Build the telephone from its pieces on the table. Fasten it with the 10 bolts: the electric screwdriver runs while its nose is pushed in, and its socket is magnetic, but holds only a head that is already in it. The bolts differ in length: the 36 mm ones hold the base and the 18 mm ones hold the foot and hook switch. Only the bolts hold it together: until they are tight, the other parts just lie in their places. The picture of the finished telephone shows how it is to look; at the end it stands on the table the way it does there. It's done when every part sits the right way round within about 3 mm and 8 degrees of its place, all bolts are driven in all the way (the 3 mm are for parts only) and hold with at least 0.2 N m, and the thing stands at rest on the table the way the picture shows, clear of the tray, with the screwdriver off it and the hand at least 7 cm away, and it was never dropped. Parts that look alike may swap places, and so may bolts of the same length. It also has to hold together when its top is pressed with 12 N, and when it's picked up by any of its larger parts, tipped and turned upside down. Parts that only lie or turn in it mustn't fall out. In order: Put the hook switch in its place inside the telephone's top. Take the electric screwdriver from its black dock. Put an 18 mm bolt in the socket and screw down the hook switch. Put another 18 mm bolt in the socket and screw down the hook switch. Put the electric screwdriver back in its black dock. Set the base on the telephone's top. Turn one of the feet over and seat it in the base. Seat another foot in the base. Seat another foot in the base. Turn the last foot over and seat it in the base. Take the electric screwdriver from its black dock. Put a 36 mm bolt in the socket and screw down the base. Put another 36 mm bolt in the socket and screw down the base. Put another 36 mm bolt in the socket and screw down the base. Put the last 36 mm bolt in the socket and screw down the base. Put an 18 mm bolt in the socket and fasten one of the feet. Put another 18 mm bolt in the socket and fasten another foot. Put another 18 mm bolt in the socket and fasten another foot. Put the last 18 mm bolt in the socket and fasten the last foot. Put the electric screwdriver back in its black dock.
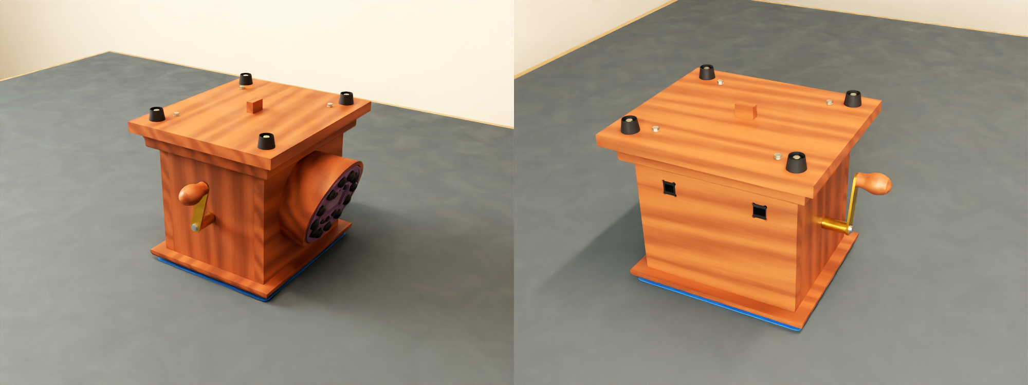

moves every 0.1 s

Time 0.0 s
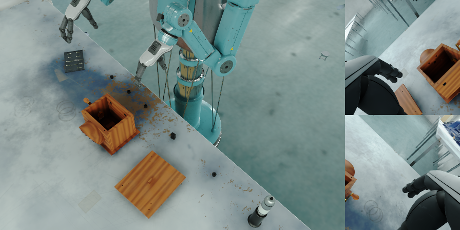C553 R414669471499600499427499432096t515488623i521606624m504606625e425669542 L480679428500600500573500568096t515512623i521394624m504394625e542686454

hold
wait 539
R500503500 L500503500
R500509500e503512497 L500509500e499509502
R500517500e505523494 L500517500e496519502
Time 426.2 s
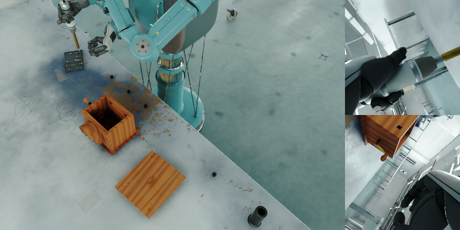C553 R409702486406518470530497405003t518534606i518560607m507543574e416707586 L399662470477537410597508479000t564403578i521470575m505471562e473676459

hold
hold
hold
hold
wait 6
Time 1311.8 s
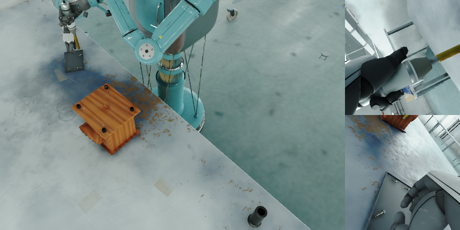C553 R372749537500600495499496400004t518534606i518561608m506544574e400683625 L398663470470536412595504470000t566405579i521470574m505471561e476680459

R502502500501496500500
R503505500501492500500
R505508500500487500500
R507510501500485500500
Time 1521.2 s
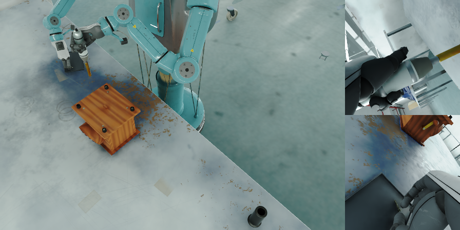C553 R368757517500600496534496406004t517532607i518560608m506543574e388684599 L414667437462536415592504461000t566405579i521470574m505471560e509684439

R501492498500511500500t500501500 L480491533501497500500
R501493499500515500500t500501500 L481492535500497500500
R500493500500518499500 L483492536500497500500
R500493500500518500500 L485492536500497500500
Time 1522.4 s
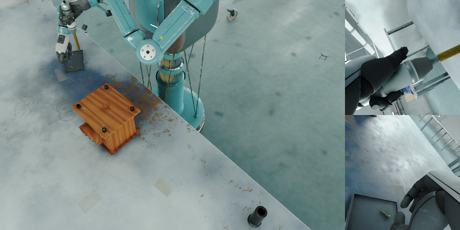C553 R368748518498600495469495405003t518534607i518560608m506543574e392684611 L399663470471536411595504470000t566405579i521470574m505470560e477682461

R500500500
hold
L500500500501499499500
hold
hold
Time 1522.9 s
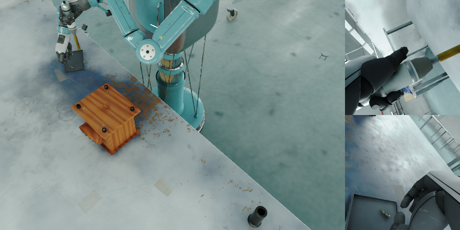C553 R368748518498600496469495405003t518534607i518560608m506543574e392684611 L399663470471537411596503471000t566405579i521470574m505470560e476682461

hold
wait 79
R501502500
R502505499
R504510498
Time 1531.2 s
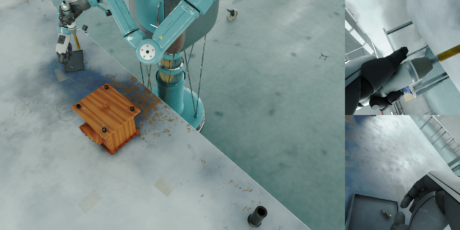C553 R369749518498600496469495405003t518534607i518560608m506543574e393685611 L399663470471537411596503471000t566405579i521470574m505470560e476682461

R506514498500501500500
R506516498
R504516498
R503513498501500500500
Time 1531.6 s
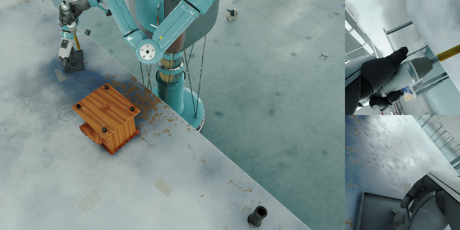C553 R371755517498600496468495405003t518534607i518560608m506543574e395688609 L399663470471537411596503471000t566405579i521470574m505470560e476682461

R501510500i500499500
R500507500t500501499
R500505500t500503498i500497498m500501498
Rt501506497i501494497m500500497
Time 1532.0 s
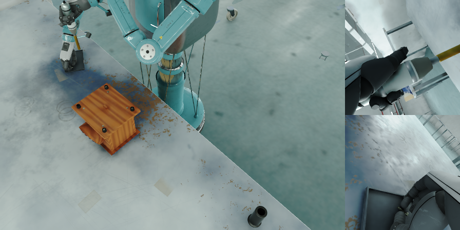C553 R371758516498600496468496405001t518535605i518559607m506543574e396689608 L399663470471536411596504471000t566405579i521470574m505470560e476682461

Rt501506497i501494497m500500497
Rm500500497
Rt500503500i500497500m500500497
Rm500500497
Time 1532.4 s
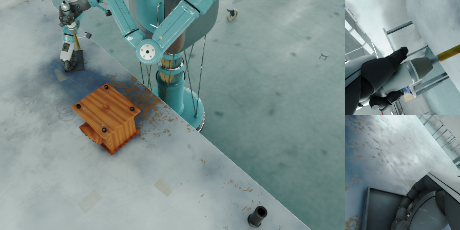C553 R371759516498600497468496405000t518540603i519554605m507543570e396689608 L399663470471537411596503471000t566405579i521470574m505470560e476682461

Rt500503500i500497500m500500497
R500501501m500500497
Rt500501500i500499500m500500497
Rm500501499
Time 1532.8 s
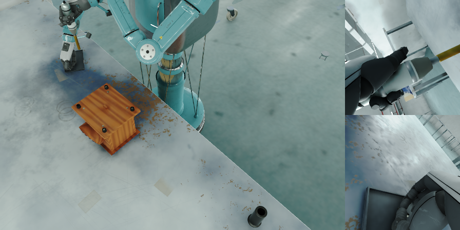C553 R371759516498600496468496405000t518540604i519554606m507543566e396689608 L399663470471537411596504471000t566405579i521470574m505470560e476682461

Rm500501501
hold
Rm500500502
hold
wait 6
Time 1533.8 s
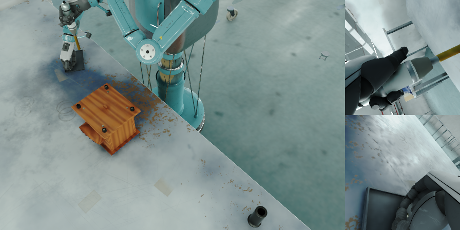C553 R371759516498600496468496405000t518540604i519554606m507544568e396689608 L399663470471537411596504471000t566405579i521470574m505470560e476682461

hold
R500501501
R500500501
R500499501
R500497500t500502500i500498500
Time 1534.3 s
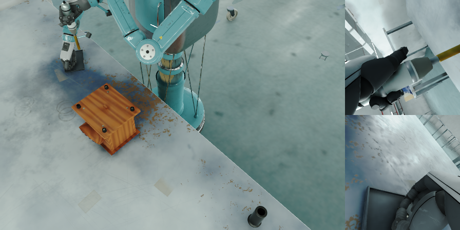C553 R371758517499600497468496405000t518540605i519554606m507544568e396689608 L399663470471537411596503471000t566405579i521470574m505470560e476682461

R500496499i500497499
R500495499t500503499m500500499
R500496500t500504498i501496498m500500498
Rt500505498i501495498
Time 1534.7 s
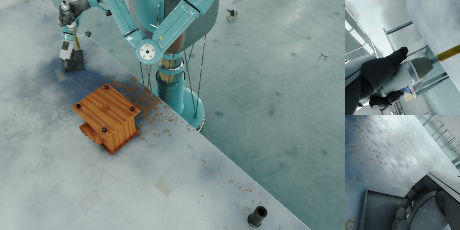C553 R371757517498600497468496405000t518540605i519553607m507544566e396689608 L399663470471537411596503471000t566405579i521470574m505470560e476682461

Rt500506497i501495497m500501498
Ri501494497m500501498
Rt501506497m500501498
Rm500500498
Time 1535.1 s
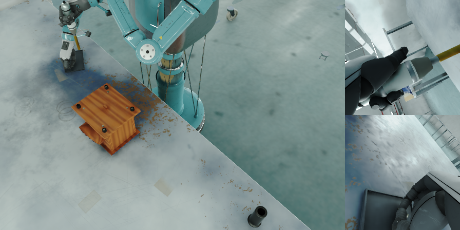C553 R371757517498600497468496405000t518540606i519553607m507545564e396689608 L399663470471537411596503471000t566405579i521470574m505470560e476682461

hold
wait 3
R500498500i501495497
R500492500t501504498i501496498
R500486500t500503498
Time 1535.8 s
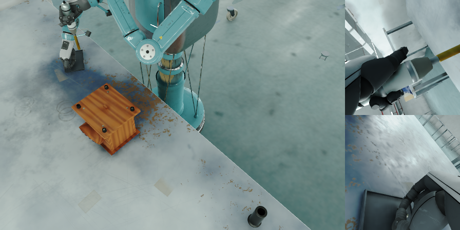C553 R371756517498600497468496405000t518540606i519553607m507545563e395688609 L399663470471537411596503471000t566405579i521470574m505470560e476682461

R500488499i500497498
Rt500502499m500500501
Ri500498499
Rm500500502
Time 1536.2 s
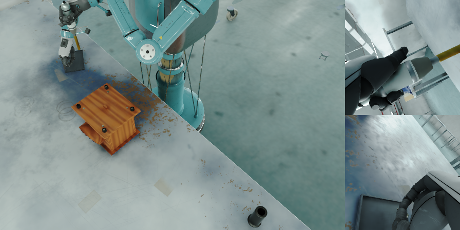C553 R371752516499600497468496405000t518540606i519553607m507545563e395687609 L399663470471537411596503471000t566405579i521470574m505470560e476682461

Rm500499502
Ri500499499m500499502
Rt500501499m500500502
hold
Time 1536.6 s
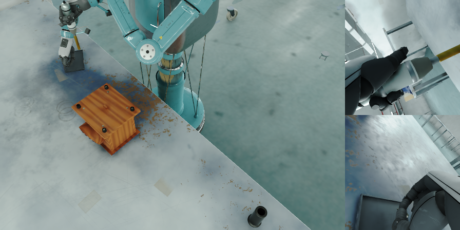C553 R371752516498600497468496405000t518540606i519553607m507544566e395687609 L399663470471537411596503471000t566405579i521470574m505470560e476682461

Rm500500502
hold
hold
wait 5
R501497500
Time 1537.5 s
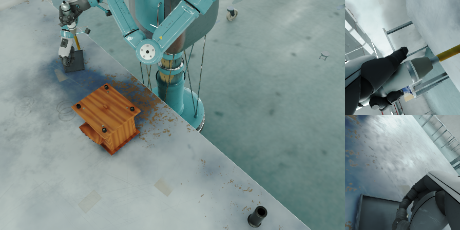C553 R371753516498600497468496405000t518540605i519553607m507544567e395687609 L399663470471537411596503471000t566405579i521470574m505470560e476682461

R501492500500500501500
R502487499501498504500
R505483498502495507500
R508484496503493510500
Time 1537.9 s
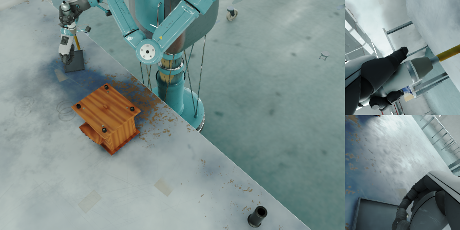C553 R372748516493600498471496404000t518540605i519553607m507544567e394686610 L399663470471537411596503471000t566405579i521470574m505470560e476682461

R510488495504491513500
R511489494504490515500
R511489494504490516500
R511488493503491516500
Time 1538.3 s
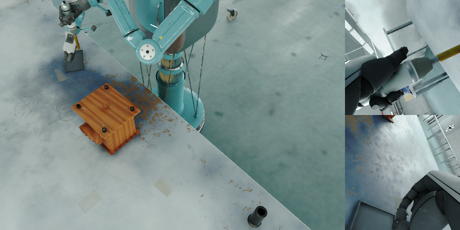C553 R376742514473596500485496401000t518540605i519553607m507544567e395687609 L399663470471537411596503471000t566405579i521470574m505470560e476682461

R511488492502490516500
R512488492502490516500
R512487491501490516500
R512486490500490515500
